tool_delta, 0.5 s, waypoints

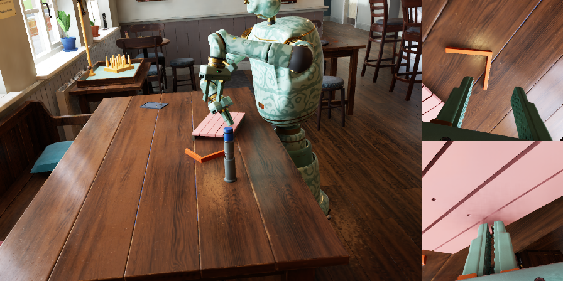R 52 629 1678, 42 82 -39, 72 -4 69, 6. L -22 412 1383, -20 98 -7, -86 -21 -47, 47. Base. Camera 683, -2 39 92, 100 6 0

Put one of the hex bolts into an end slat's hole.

R501500502501500500494 L500500500 B500500501
